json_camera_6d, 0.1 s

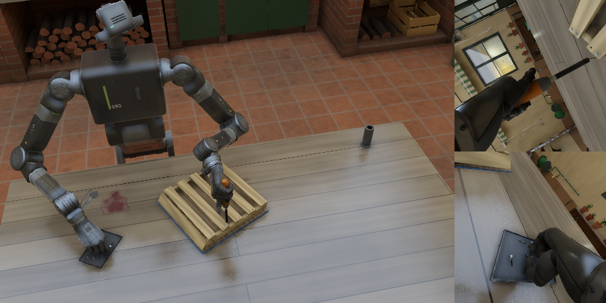R -468 364 1715, 8 75 65, 76 38 -53, 2, tips 17 35 106, 18 60 108, 6 43 74, -10 40 66, -21 39 59. L 39 166 1573, 86 49 -13, 47 -67 58, 0, tips 66 -96 78, 21 -30 73, 6 -28 62, -11 -27 56, -28 -40 70. Base. Camera 1415, -4 -73 -68
{"right": {"position": [-0.468, 0.364, 1.715], "rotation": [0.647, -0.537, 0.541, 0.759, 0.380, -0.530], "gripper": 0.002, "thumb": [0.017, 0.035, 0.106], "index": [0.018, 0.060, 0.108], "middle": [0.006, 0.043, 0.074], "ring": [-0.010, 0.040, 0.066], "little": [-0.021, 0.039, 0.059]}, "left": {"position": [0.039, 0.166, 1.573], "rotation": [-0.193, 0.564, 0.803, 0.467, -0.667, 0.580], "gripper": 0.000, "thumb": [0.066, -0.096, 0.078], "index": [0.021, -0.030, 0.073], "middle": [0.006, -0.028, 0.062], "ring": [-0.011, -0.027, 0.056], "little": [-0.028, -0.040, 0.070]}, "base": [0.000, 0.000, 0.000]}

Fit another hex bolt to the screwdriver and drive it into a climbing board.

{"right": {"position": [-0.469, 0.364, 1.716], "rotation": [0.647, -0.538, 0.541, 0.759, 0.380, -0.529], "gripper": 0.002, "thumb": [0.017, 0.036, 0.106], "index": [0.018, 0.059, 0.108], "middle": [0.006, 0.044, 0.074], "ring": [-0.010, 0.040, 0.066], "little": [-0.021, 0.039, 0.059]}, "left": {"position": [0.039, 0.162, 1.568], "rotation": [-0.196, 0.562, 0.804, 0.467, -0.667, 0.581], "gripper": 0.000, "thumb": [0.064, -0.095, 0.080], "index": [0.021, -0.029, 0.068], "middle": [0.006, -0.031, 0.059], "ring": [-0.011, -0.028, 0.053], "little": [-0.028, -0.040, 0.068]}, "base": [0.000, 0.000, 0.000]}
